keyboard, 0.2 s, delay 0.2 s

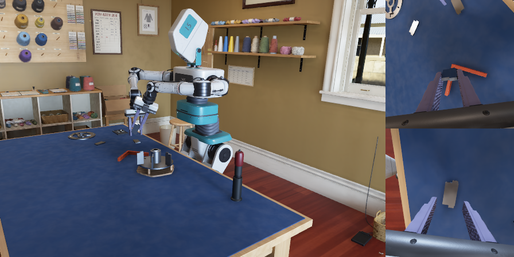R -360 568 1963, 1 100 -1, -89 0 -45, 58. L -305 448 1698, -40 89 21, 91 37 17, 33. Base. Camera 622, 1 26 97, 100 -3 0

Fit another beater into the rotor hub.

R> f1 s1 L> d20 r2 s43 k8 e9 l2 x32
